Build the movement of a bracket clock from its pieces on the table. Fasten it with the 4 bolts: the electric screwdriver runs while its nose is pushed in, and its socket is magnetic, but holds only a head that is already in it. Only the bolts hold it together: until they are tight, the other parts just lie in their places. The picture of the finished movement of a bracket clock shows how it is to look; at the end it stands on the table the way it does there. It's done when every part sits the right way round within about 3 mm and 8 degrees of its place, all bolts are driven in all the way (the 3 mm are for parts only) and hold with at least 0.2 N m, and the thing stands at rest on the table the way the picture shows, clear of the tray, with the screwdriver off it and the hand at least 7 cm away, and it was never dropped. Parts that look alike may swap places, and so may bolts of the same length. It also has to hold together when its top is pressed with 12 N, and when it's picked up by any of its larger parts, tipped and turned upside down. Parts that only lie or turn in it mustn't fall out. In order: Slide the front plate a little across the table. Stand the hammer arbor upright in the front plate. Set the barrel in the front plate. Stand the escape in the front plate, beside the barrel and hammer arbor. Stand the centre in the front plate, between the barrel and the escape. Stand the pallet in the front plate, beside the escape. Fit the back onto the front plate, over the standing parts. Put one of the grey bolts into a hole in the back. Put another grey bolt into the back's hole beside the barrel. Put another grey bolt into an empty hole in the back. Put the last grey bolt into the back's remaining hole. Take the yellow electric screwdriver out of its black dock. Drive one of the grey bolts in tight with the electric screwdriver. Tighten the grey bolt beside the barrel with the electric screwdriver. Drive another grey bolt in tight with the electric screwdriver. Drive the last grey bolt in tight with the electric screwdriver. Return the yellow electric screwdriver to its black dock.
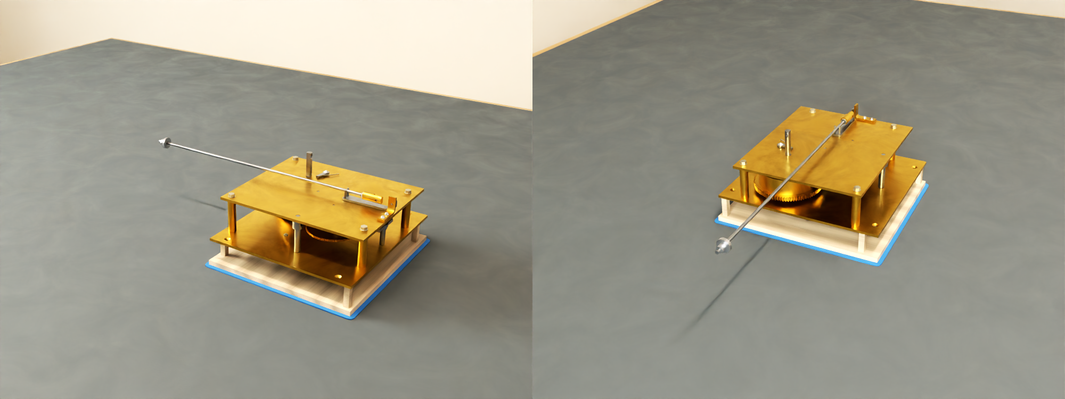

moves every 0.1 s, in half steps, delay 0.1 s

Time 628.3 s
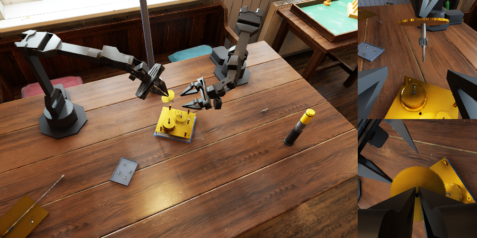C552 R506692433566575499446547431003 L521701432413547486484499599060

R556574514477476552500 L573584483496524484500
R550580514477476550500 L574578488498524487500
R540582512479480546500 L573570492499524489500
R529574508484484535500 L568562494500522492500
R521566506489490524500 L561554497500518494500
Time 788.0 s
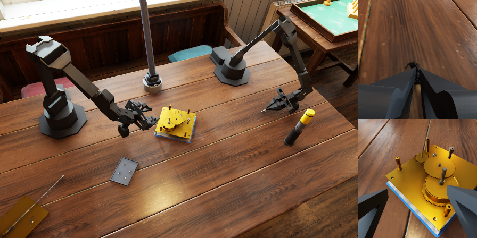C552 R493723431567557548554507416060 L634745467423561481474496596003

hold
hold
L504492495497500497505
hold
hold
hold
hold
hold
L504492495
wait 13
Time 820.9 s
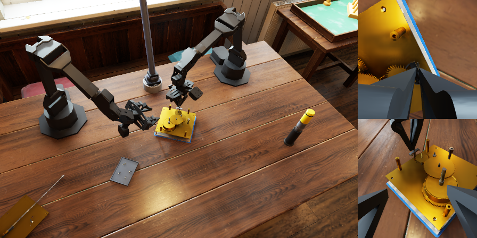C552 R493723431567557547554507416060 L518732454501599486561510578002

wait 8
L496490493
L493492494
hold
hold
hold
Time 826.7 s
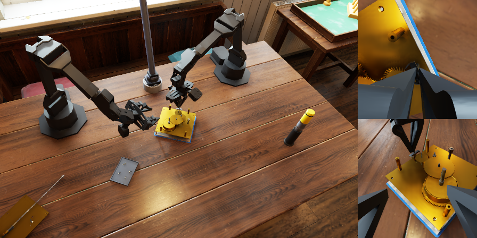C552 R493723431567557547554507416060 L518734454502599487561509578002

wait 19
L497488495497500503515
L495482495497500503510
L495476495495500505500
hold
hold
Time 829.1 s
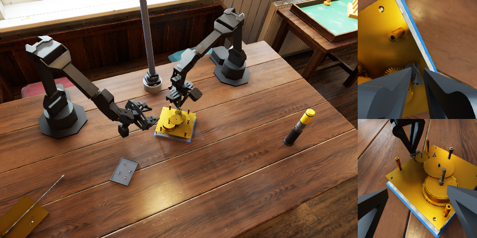C552 R493722431567557547554507416060 L518734454502599487561509578012

hold
hold
hold
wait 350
R504486480502506501500 L494462498
R503484445510516509500 L491432502494500507500
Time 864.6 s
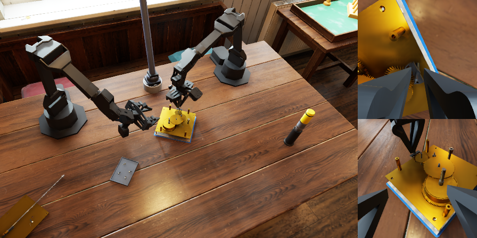C552 R493722431567557547554507416060 L518733454501599486561510578012

R502482405516528517500 L493398509497500510500
R499482373519536522500 L498366514501500517500
R492484360518538526460 L510376524511500526500
R486486361518538526460 L524416532524496538500
R476490364518538526463 L532456534532490549540
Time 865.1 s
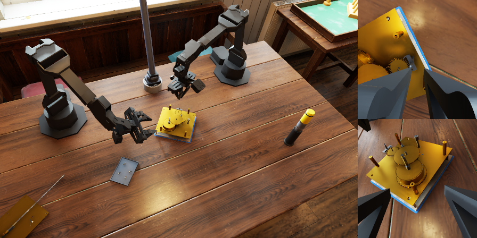C552 R491722412567562541532525409050 L519720458496600492562509578012

R468492366516540525500 L537486538537486552540
R461492368515542527500 L531494536534480555540
R456492369515542527500 L526494534530476556540
R449494371513542527500 L522492525525470557540
R443494373514542525500 L520488516521464558538
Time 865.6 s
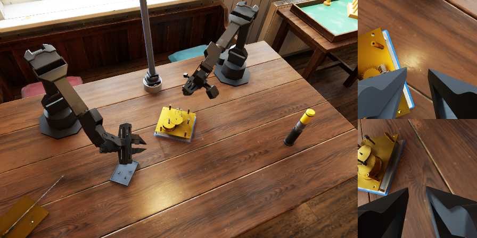C552 R485722389564570531501540408018 L526721464467593514552506585021

R434496375514544525500 L522486504517458557500
R427494377514546525500 L526484495514454554500
R421496382512546524500 L532484484509450550500
R416496385512546524500 L538484476506446545500
R413494390510546524500 L546490469505442541500
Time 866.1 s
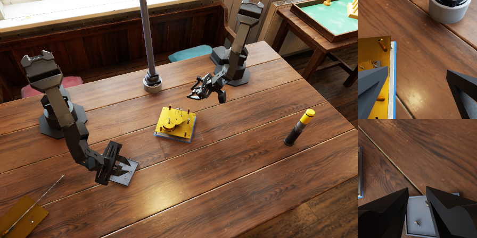C552 R469724363557580520461548421018 L532722466431571511523507597059

R408490393510548524500 L555498468506438537500
R406490398510550524500 L561512469506438531500
R403492404510550524500 L565526471510438524500
R399496409510550524500 L561532476510446517500
R393496415508550523500 L554528480509454513500
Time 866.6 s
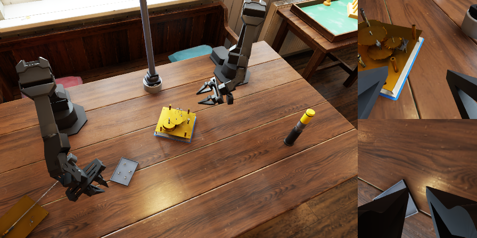C552 R453725346548587511431545443018 L542726461418556487486503599059

R388496420508552523500 L539522486506466508500
R383494427506552523500
R380492431506552523500 L508502494
R377488436506552523500 L500494494499498502500
R376484440506554523500 L498490493497500503500
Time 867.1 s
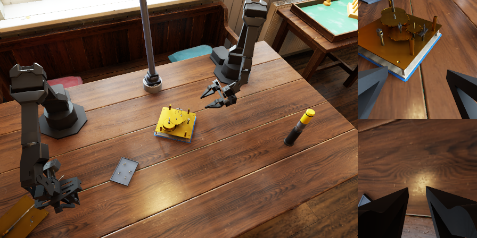C552 R428726330534594502408534480018 L549730459420553472465497594059

R374482447504554522500
R373480451505556520500
R372480453503556520500
R368478458502556521500
R366476466502556521500
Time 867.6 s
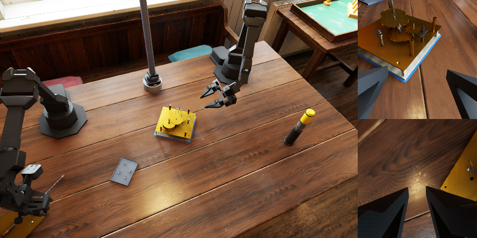C552 R403726321520598497404520520018 L549730459420552472465497594059

R366478474502556521500
R367482479502556521500
R382498483501548519500
R408522486500536515500
R443540490499522510500
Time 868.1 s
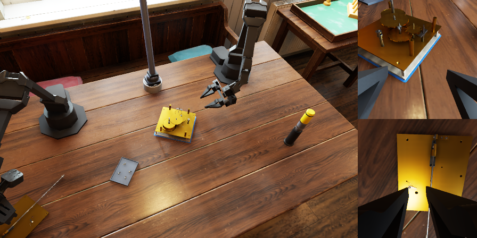C552 R378725318504600497417505555018 L549730459420552472465497594059

R474546488496512505500
R491540493
hold
R500504494
R502486492496500501500
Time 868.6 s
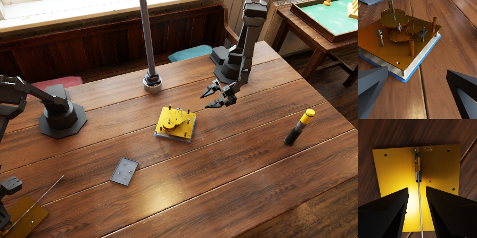C552 R373734317501600497421503561018 L549730459420552472465497594059

R502480492494500500500
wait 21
R502492492
R502516494496500499500
R501538496498500499500
R501554496
R499554496
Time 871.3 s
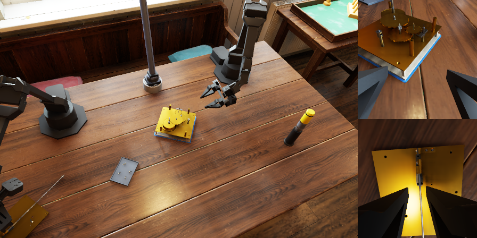C552 R374736316502600496421504561018 L549730459420552472465497594059

R499544496
R499530498
hold
R497498495
R498484493496500501500
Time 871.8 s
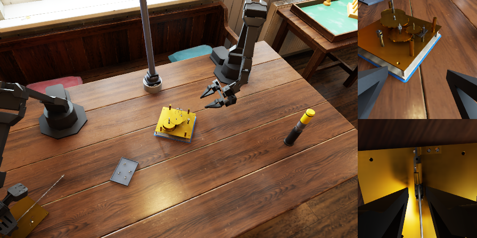C552 R374746316502600497421503561018 L549730459420552472465497594059

R496480491
R496478491
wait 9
R496482491
R496490491
R494498492496500501500
hold
R495498495498500501500
R495490495
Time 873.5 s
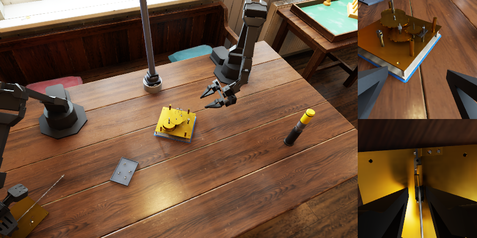C552 R373747316502600497421503561018 L549730459420552472465497594059

R495484495496500501500
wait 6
R497488495498500501500
R497494497
R496494499500500500500
hold
R499490498498500499500
R498482493496500501500
R498480491
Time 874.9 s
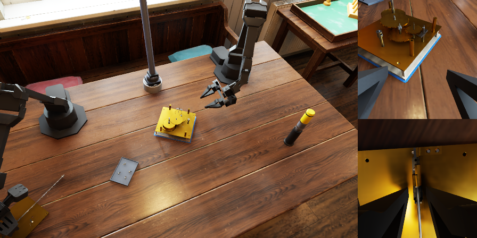C552 R373747316501600498421502561018 L549730459420552472465497594059

hold
hold
hold
hold
hold
R498486493
R499496498498500501500
R498500499500500500500
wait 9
R498494499500500500482
hold
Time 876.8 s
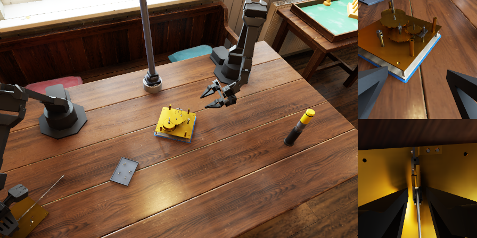C552 R373748316501600498421502561018 L549730459420552472465497594059

hold
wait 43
R497486497498500501500
R498464493496500501500
R499438489491500502500
R500414485489500501500
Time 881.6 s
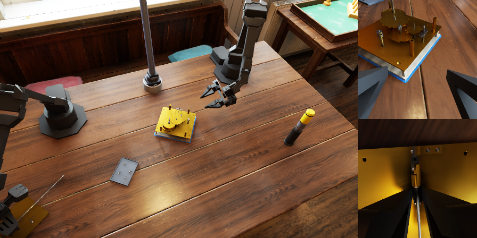C552 R373748317501600499421502561009 L549730459420552472465497594059

R507390477483496501500
R534370470480484503500
R560374471483470501500
R588406475489458503500
R604438480493452502500
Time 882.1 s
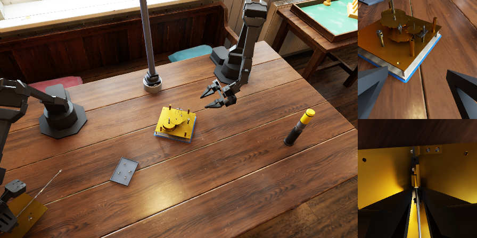C552 R377737316501600498416502554009 L549730459420552472465497594059

R605450482493452502500
R602456485492452500500
R596460490492454500500
R597462496492454500500
R601464497494454500500
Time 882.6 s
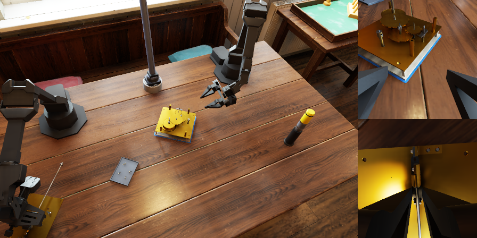C552 R397733315501600498403501523009 L549730459420552472465497594059

R606462501494454500500
R610464500494454500500
R612466503494454500500
R608466508492454500500
R606466516492452500500
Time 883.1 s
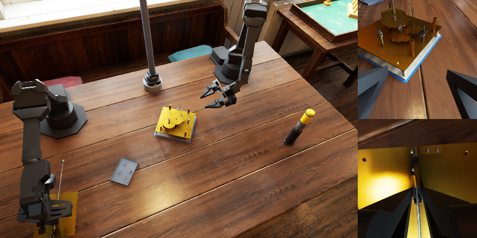C552 R418730317501600498400501491009 L549730459420552472465497594059

R604466521494452500500
R605464526494454498500
R604464528494454498500
R604464530492454498500
R600464535492454498500
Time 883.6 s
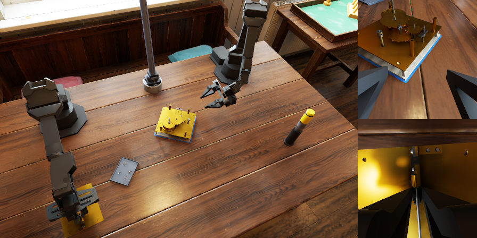C552 R438728323501600498409500459009 L549730459420552472465497594059

R599464539494454498500
R599464541494454498500
R600462543494452498500
R598464544492452498500
R595464548492452498500
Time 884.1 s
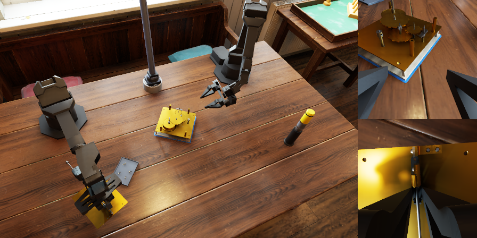C552 R456726332502600498427499432009 L549730459420552472465497594059

R591466551492454498500
R590468555494454498500
R589468561495454496500
R587466566495454496500
R582464569495454496500
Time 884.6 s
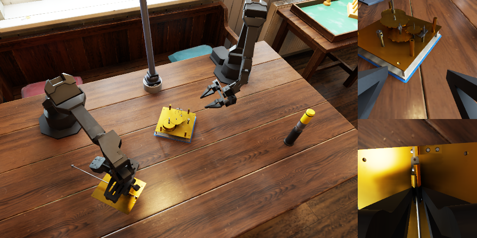C552 R473724343502600497453498412009 L549730459420552472465497594059

R580464571495454496500
R577464572495452496500
R576464576495454496500
R573466579495454496500
R571466580495454496500
